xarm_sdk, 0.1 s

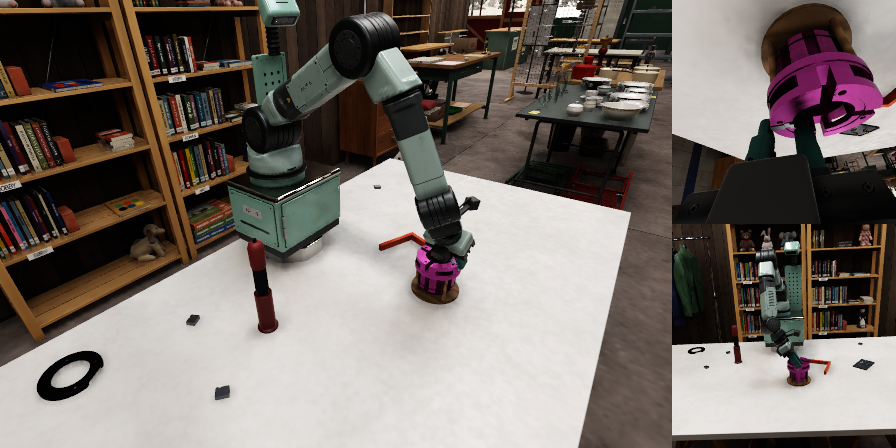R 487 72 111, 5 54 -84, -100 9 0, 25. Camera 724 -660 628, -55 67 -50, 78 63 -3
arm.set_servo_cartesian([486.8, 72.0, 110.8, -179.7, 32.9, -95.0])
arm.set_gripper_position(230)

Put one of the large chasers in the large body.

arm.set_servo_cartesian([485.8, 72.0, 110.6, -179.7, 32.9, -95.0])
arm.set_gripper_position(366)
